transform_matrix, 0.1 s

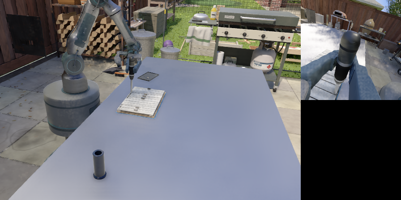R 382 0 170, 16 -95 -27, -99 -17 0, 26. Base. Camera 831 -1269 668, -21 87 -45, 97 26 4
matrix: 0.045 -0.985 0.164 0.382 -0.263 -0.170 -0.950 0.000 0.964 0.000 -0.267 0.170; gripper: 0.026
base: 0.000 0.000 0.000

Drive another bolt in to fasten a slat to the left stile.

matrix: 0.039 -0.986 0.165 0.382 -0.266 -0.170 -0.949 0.000 0.963 -0.007 -0.269 0.167; gripper: 0.000
